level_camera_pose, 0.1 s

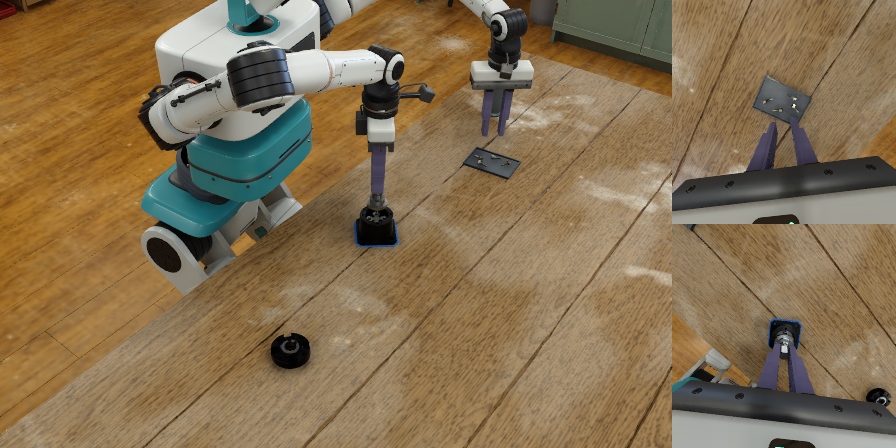R 78 854 1145, 0 100 0, -1 0 -100, 15. L 360 908 1426, 1 100 1, -100 1 -2, 26. Base. Camera 982, 0 64 77, 100 0 0
R519714536500600500499500400015 L590727606501600501400501498026 B500500500

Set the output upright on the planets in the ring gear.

R519714536500600500499500400000
